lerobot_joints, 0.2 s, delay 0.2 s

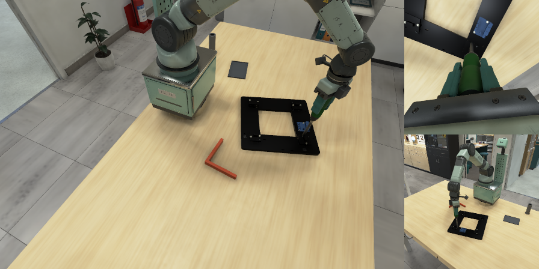R joints 8 45 19 91 -18 47 54, 537 9 195, 0 0 -100, 60 80 0, 33. Camera 394 -654 743, -26 55 -79, 91 42 -1
{"j1.pos": 8.2, "j2.pos": 45.2, "j3.pos": 18.6, "j4.pos": 90.6, "j5.pos": -18.1, "j6.pos": 47.0, "j7.pos": 54.5, "grip.pos": 35}

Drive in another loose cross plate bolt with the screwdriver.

{"j1.pos": 8.3, "j2.pos": 45.5, "j3.pos": 18.5, "j4.pos": 90.8, "j5.pos": -18.1, "j6.pos": 46.4, "j7.pos": 54.4, "grip.pos": 0}
